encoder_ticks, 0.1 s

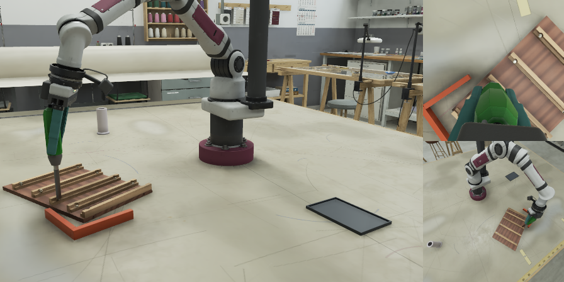R joints -22 44 75 -29 60 35, 507 162 141, 23 -9 -97, -36 -93 0, 29. Camera 574 1058 379, -43 -87 -26, -90 44 0
1795,2544,2906,1719,2733,2442,29

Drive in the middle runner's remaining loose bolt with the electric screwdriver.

1795,2545,2916,1718,2717,2453,0
